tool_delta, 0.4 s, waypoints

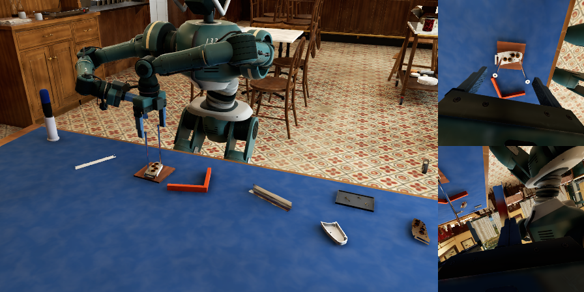R -286 462 1316, 95 31 11, -6 -17 98, 0. L -219 497 1132, 0 100 0, 54 -1 84, 97. Base. Camera 670, 1 44 90, 100 -1 0

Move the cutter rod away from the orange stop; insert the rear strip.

R500500500 L500500502500500500490
